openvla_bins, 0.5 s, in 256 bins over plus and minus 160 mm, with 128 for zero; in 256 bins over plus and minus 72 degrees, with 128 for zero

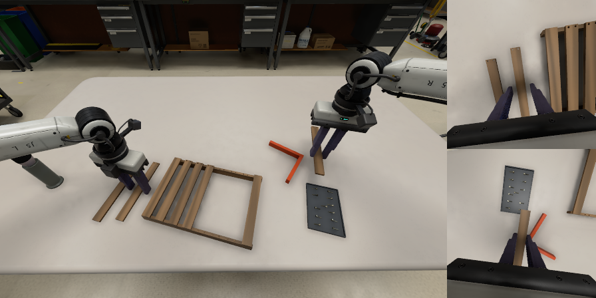R 297 12 563, 0 67 74, -97 -19 17, 24. L -269 122 574, 0 67 75, 97 19 -17, 48. Base. Head 0 48. Camera 520, 0 -67 -74

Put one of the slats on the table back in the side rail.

128 128 128 128 128 128 0 128 128 128 128 128 128 1 128 128 128 128 128
